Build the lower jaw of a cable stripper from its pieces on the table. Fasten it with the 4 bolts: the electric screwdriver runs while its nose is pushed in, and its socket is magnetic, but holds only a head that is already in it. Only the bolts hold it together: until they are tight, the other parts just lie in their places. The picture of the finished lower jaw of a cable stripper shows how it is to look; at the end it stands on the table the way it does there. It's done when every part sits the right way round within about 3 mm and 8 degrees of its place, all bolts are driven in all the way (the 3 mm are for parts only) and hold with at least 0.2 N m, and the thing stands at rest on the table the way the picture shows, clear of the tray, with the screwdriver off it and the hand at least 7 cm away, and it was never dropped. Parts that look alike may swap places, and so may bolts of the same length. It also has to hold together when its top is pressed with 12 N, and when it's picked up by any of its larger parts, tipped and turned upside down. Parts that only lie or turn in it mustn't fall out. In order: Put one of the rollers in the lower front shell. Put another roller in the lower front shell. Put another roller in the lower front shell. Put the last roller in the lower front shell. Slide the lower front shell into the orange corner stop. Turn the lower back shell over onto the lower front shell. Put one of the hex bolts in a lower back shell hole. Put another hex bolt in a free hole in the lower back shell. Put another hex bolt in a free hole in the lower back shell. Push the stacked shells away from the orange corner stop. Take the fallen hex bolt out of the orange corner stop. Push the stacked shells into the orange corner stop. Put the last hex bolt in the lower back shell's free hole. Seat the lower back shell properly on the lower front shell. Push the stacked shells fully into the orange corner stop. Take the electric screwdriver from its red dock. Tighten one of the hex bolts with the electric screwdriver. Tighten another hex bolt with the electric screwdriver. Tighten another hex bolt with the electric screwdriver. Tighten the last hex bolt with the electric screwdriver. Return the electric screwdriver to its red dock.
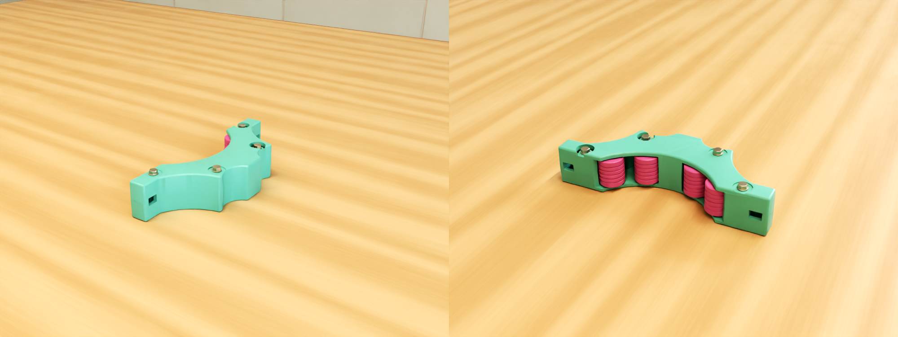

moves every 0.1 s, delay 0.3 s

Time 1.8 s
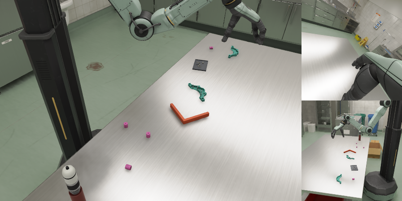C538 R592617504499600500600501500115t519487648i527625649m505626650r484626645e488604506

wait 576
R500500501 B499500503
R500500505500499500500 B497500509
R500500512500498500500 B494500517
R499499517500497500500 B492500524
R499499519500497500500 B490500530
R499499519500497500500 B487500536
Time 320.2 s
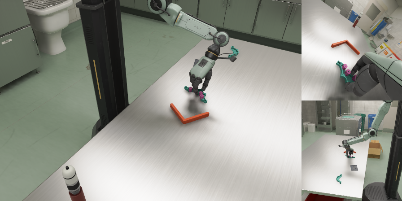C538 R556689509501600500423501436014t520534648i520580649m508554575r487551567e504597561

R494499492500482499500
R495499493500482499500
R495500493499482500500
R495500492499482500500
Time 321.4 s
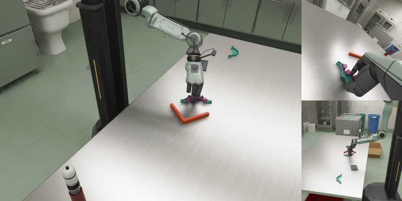C538 R549689498500600501499501400014t520534648i520580649m508554575r487551567e476602571

R494500490499482499500
R494500491500482499500
R495500491500483500500
R495500491500484500500
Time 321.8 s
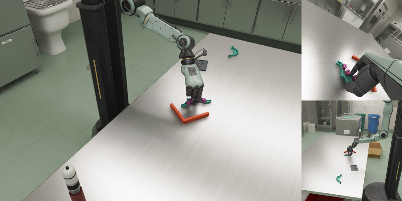C538 R547689494500600501523501403014t520534648i520580649m508554575r487551567e473602573

R495500491500485500500
R495500491500485500500
R494500489500485500500
R493500487499486500500
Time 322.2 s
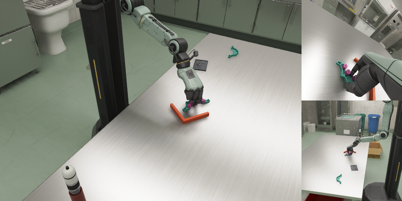C538 R545689490500600502550501413014t520534648i520580649m508554575r487551567e473602574

R494500486499488500500
R495500487500491500500t500509498
R495500489500495500500
R496499491500498500500
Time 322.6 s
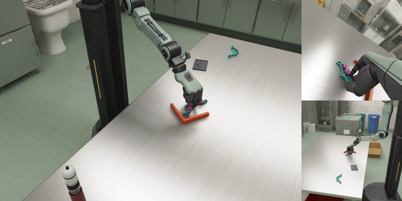C538 R542689485500600501567501426010t521536648i521577649m508554575r487551567e475602571

R498499495i501493499
hold
Ri501492498
Rt500508498
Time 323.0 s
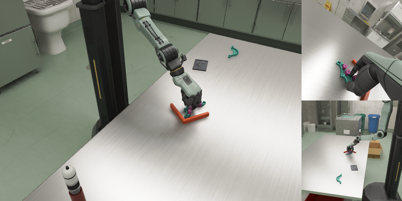C538 R541689481500600501571500429010t520536648i521578649m508554575r487551567e476602569

hold
Rt501509498
hold
hold
Ri501492498
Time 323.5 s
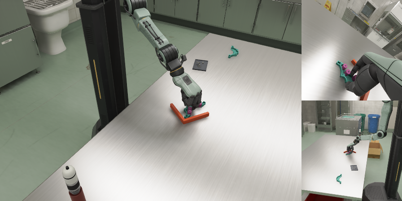C538 R541689481500600501571501429010t520537648i521578649m508554575r487551567e476602568

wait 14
Rt502508498
hold
hold
hold
Rt500508498
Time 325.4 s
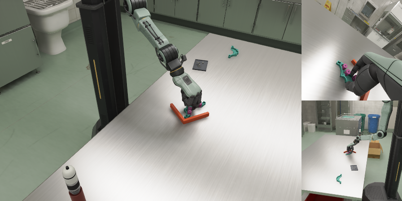C538 R541689481500600501571501429010t520537648i521578649m508554575r487551567e476602568

hold
hold
hold
hold
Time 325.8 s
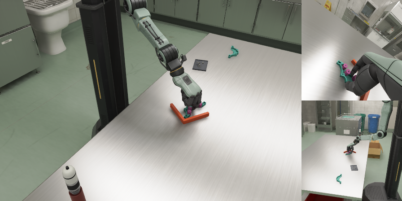C538 R541689481500600501571501429010t521537648i521578649m508554575r487551567e476602568

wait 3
R499500500
R499500499
R498500497500499500500
R497500496
R498500496
R499500497
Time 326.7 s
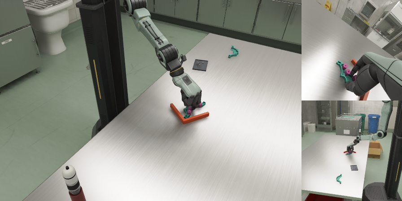C538 R540689480500600501571501430010t521537648i521578649m508554575r487551567e476602568

hold
hold
R499500500
hold
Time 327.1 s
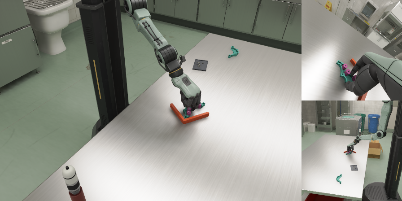C538 R540689479500600501571501430010t521537648i521578649m508554575r487551567e477602567

hold
R500500500
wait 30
Rt501505499i501494499
Rt500501500i500499500
Rt500499500i500501500
hold
Rt500499500i500501500
Rt500499500
Rt500496500i499504500
hold
Rt500496500m500499503r500499502
Rt500497500i500501500m500498508r500499506
Ri500501500m500498509r500498509
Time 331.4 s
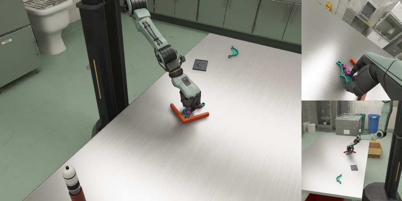C538 R539689479500600501571501430016t520532648i520582650m508554575r487551567e477602567

Rt499498500m500499508r500498508
Rm500500503r500499505
Rm500500503r500500503
Rm500500503r500500502
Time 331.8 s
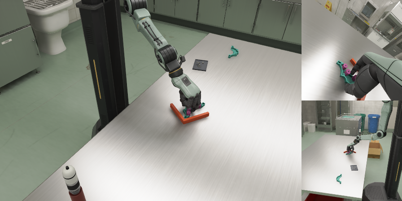C538 R539689479500600501571501430019t520529648i520584650m508552583r487550573e477602567

hold
Rm499501502
hold
hold
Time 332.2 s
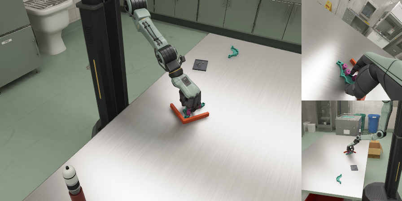C538 R539689479500600501571501430021t519528648i520584650m508552589r487548579e477602567

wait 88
R500499500
R500496500
R501491501500499500500
R503486504501498500500
R507482510501495500500t500496500i499503500
R512478518501492499500t500493500i499507500
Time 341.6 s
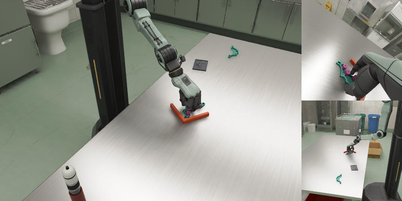C538 R539688479500600501571501430021t519528648i520585650m508552589r487548580e477602567

R517476526502489498500t500490500i500510500
R521476533503486498500t500489500i500511500
R525475536503484498500t500489500i500510500
R526474537504484498500t500489500i500510500
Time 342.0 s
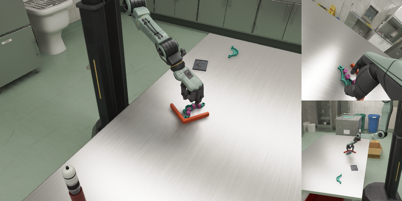C538 R543679485501600502578501437029t519523648i519590650m508553590r487548580e474602572

R526474537504484499500t500490500i500509500
R527474536504484499500
R527475537504483499500t500497500
R527475537505483498500
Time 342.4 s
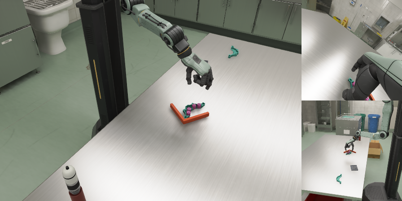C538 R554668501502600506590501457050t519509648i520604650m507553590r487548580e472602575

R528474537505484499500
R528474538505484499500
R527475538504484499500
R526475538504484500500
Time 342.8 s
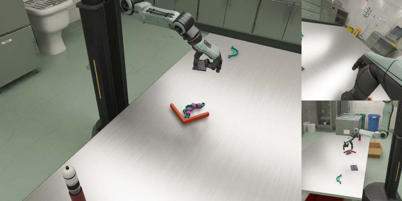C538 R565657518501599512598501480056t519504648i520608650m507553590r487548580e474602573

R525476538505484500500
R526476536505484500500
R527475536504484500500
R527475536504484501500
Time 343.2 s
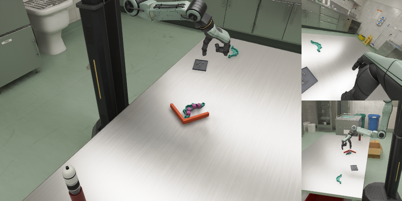C538 R576645535497599516600502505056t519504648i520608650m507553590r487548580e480602569

R527475537505483501500
R528475537505483501500
R528475537504484501500
R528475538504484501500
